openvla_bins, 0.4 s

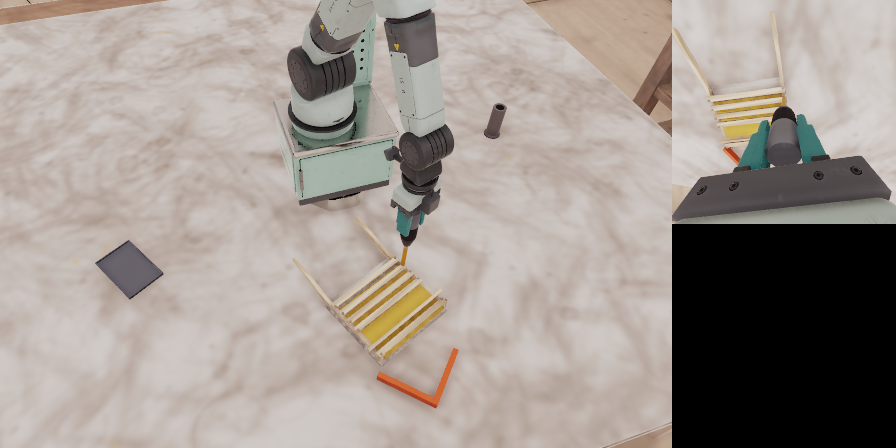R 158 -2 1047, -1 62 79, 73 -54 43, 36. Camera 1010, 0 -62 -78

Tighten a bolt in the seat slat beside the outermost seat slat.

128 128 128 128 128 128 1
